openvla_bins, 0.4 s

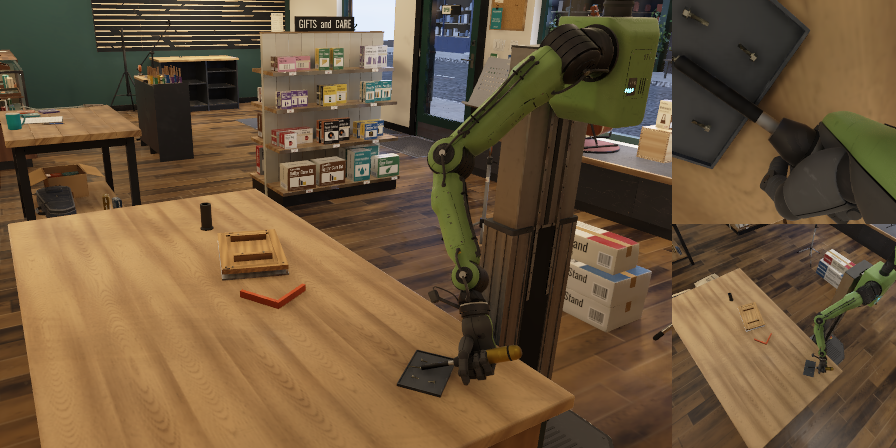R 278 321 1194, -26 62 -74, 45 76 47, 0, tips 35 65 102, 20 39 66, 5 38 66, -10 35 60. Base. Camera 750, 1 -94 -34

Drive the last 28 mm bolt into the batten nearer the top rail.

127 122 128 129 128 126 0 128 128 128 128 128 128 128 128 128 128 128 128 128 128 128
